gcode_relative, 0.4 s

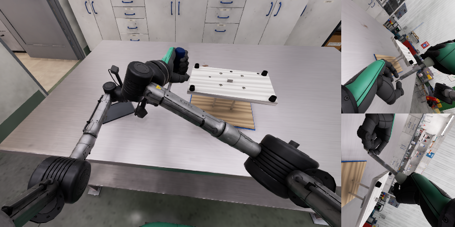R 560 -11 232, 40 -86 -32, 90 43 -3, 0, tips 35 64 103, 20 39 66, 5 37 66, -9 34 62, -22 33 58. L 540 76 116, -59 -81 -4, -81 58 10, 3, tips 18 -34 106, 18 -60 108, 6 -43 70, -10 -41 64, -21 -40 57. Base. Head 7 39. Camera 159 10 490, 65 9 -75, 11 -99 -2

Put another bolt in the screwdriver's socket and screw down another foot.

T1 G91 G1 X15.7 Y-17.1 Z47.2 A-1.1 B0.2 C6.0 S0.0
T2 G91 G1 X0.3 Y0.2 Z-0.3 A0.0 B0.0 C0.0 S3.4
T2 M100 (middle) 0.1 0.2 2.3
T2 M100 (ring) 0.0 0.3 1.4
T2 M100 (little) -0.4 0.3 2.1
